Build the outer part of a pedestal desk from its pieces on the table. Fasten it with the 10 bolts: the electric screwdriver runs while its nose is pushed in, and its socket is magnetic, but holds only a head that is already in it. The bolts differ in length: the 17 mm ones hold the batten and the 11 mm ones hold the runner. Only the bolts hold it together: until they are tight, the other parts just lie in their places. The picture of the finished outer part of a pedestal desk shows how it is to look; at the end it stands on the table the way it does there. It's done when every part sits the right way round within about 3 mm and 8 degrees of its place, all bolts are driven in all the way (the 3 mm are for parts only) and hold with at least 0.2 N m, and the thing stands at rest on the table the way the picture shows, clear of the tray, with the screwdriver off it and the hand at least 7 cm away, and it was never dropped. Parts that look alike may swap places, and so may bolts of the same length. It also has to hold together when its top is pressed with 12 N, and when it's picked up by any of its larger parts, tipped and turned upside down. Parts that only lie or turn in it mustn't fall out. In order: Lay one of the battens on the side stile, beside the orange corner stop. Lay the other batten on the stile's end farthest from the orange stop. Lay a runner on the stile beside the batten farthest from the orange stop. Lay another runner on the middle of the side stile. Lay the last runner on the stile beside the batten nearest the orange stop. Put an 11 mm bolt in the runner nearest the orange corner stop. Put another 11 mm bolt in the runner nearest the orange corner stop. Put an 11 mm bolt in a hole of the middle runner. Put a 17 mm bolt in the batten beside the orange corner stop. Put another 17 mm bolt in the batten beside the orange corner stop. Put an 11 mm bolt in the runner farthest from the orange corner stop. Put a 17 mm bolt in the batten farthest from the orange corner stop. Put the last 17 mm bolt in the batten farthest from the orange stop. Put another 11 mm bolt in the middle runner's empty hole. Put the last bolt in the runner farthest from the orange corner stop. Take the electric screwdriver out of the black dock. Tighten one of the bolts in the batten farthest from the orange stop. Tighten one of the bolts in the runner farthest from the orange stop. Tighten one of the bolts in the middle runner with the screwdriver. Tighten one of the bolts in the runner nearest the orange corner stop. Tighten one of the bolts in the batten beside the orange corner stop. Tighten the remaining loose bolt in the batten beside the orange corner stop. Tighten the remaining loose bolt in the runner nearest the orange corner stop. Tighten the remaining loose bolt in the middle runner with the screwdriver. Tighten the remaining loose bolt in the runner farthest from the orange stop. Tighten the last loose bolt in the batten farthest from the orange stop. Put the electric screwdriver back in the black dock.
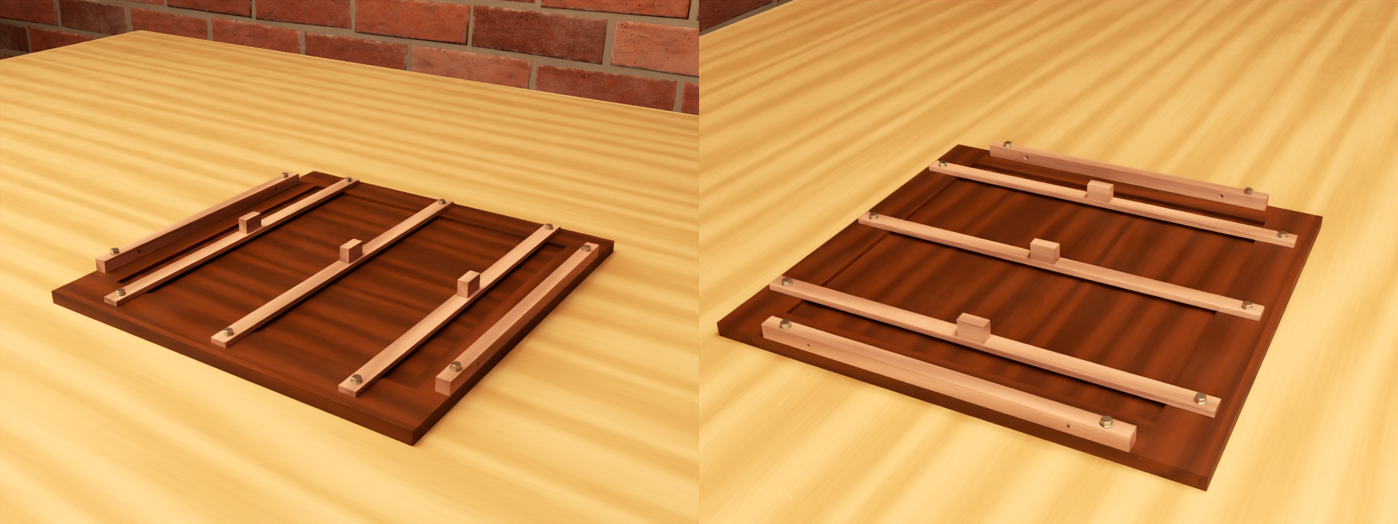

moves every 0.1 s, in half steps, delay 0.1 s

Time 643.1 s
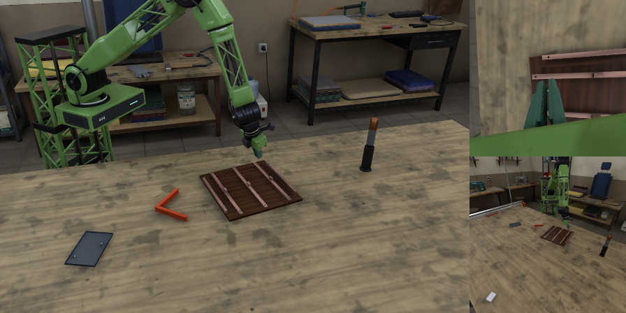C530 R521703596521594526555511417006e463539601

R514502509486506520500
R514502509484506522500
R515500508483506523500
R515500508483508526500
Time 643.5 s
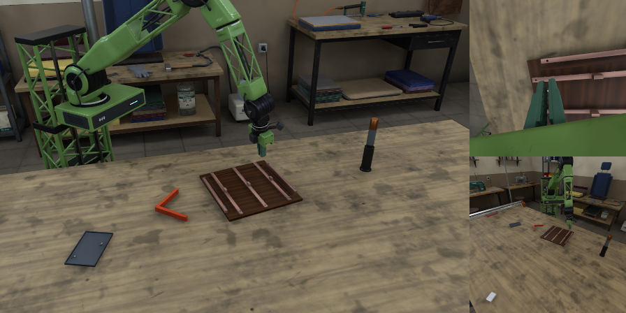C530 R524703598507599516550510414006e467540609

R516502510478510530500
R519506513475510532500
R518510511475508530500
R514516507480506523500
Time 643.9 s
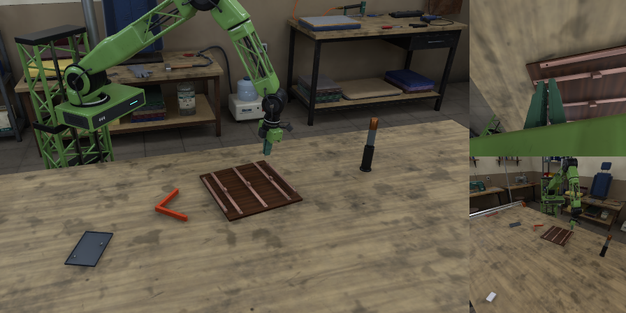C530 R528704600487599501543507410006e474545618

R505520503488504513500
R501516502
R500510500
hold
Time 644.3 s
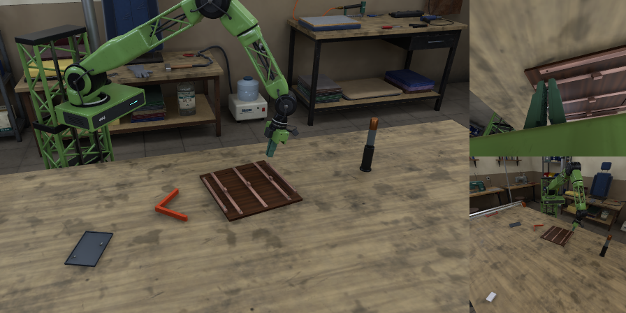C530 R529707601476597492539502408006e479552623

hold
hold
hold
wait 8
R501504502
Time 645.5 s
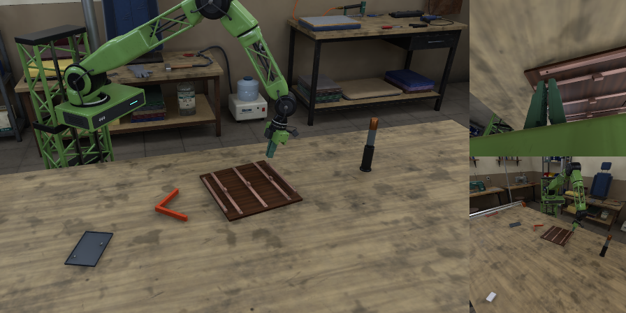C530 R530707601476597492539502408006e480552623

R503506500
R504510502
R504510502
R504510502
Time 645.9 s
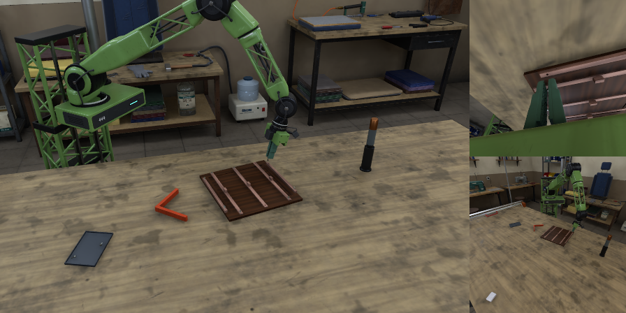C530 R530709601476597492539503408006e480554623

R503510500
R501510502
R503510503
R501510502
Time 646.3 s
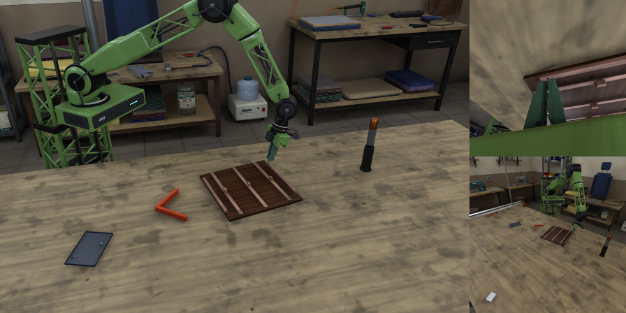C530 R531711601476597492539502408006e481555623

R503510500
R502508499
R500504500
R500504500
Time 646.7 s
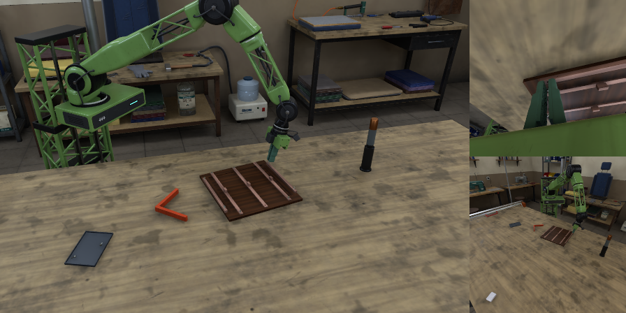C530 R531713601476597492539503408006e482557623

R500500500
hold
hold
hold
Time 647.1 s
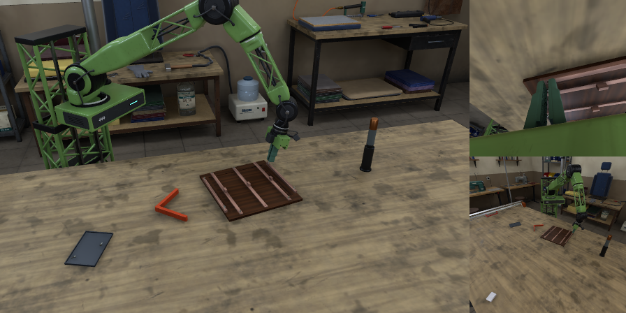C530 R531713601476597492539502408006e482557623

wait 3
R500502500
R500504500
hold
R501504502
hold
R500504503500500500500
hold
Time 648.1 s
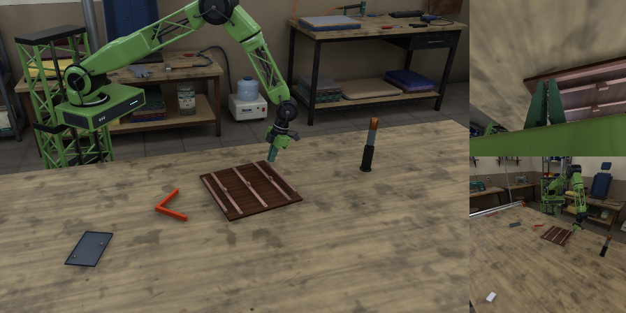C530 R531713602476597492539502408006e482557623

R498504501
R499502498
hold
hold
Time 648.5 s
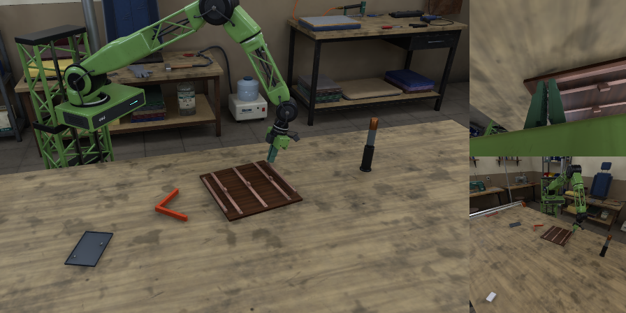C530 R531713602476597492539502408006e483557623

R502500499
hold
R501500502
hold
hold
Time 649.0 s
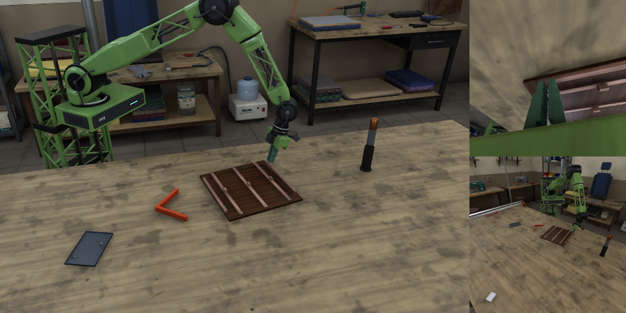C530 R531713602476597492539502408006e482557623

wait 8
R500502500501500502500
R500506500504500502500
R499508498505500503500
R499508498505500503500
